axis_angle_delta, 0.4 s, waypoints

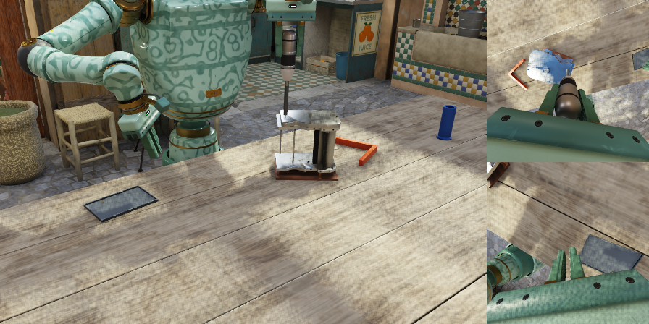R 446 -341 117, 0 29 -96, 62 -75 -23, 9. L 537 -12 335, 0 -1 -100, -49 -87 1, 35. Base. Camera 1397 -736 553, -75 51 -42, 57 82 0

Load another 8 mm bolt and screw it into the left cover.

right position: -0.6 -4.1 -1.9; rotation: -0.16 -0.25 0.96 33.0; gripper: 1.0
left position: -0.1 0.0 0.1; gripper: 0.0
